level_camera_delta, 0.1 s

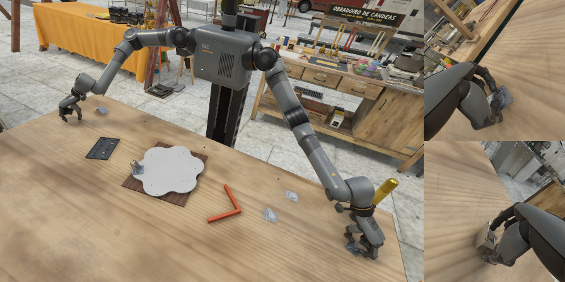R -668 664 911, -1 100 0, -96 0 -28, 27, tips 16 16 124, 26 76 125, 6 44 75, -13 40 66. L 582 681 319, 1 100 -2, -54 2 84, 8, tips 17 -29 107, 25 -64 109, 6 -44 75, -13 -40 67. Camera 690, 7 63 77, 99 -11 0

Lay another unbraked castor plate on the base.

R499500500500500500496t500504500i500496500m500500500r500500500 L500500500500500500501t500500500i500501500m500500500r500500500
